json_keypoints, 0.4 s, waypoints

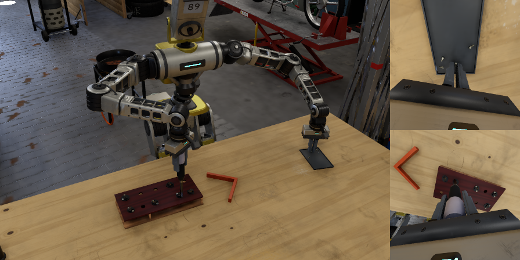R 460 -209 957, 0 1 -100, 50 -87 -1, 34. L 399 478 777, 0 0 -100, -48 -88 0, 6. Base. Camera 1428 -606 1794, -76 36 -55, 42 91 0
{"right": {"points": [460.3, -209.5, 1076.7, 446.3, -184.9, 956.9, 473.4, -232.1, 956.4]}, "left": {"points": [399.6, 478.4, 896.7, 393.0, 466.8, 776.7, 405.5, 489.6, 776.7]}, "base": [0.0, 0.0, 0.000]}

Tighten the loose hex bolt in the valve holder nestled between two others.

{"right": {"points": [457.9, -210.3, 1067.1, 446.7, -189.9, 947.3, 468.9, -228.6, 947.0]}, "left": {"points": [398.1, 478.4, 898.0, 392.8, 468.6, 778.0, 403.3, 487.7, 778.0]}, "base": [0.1, 0.0, 0.000]}
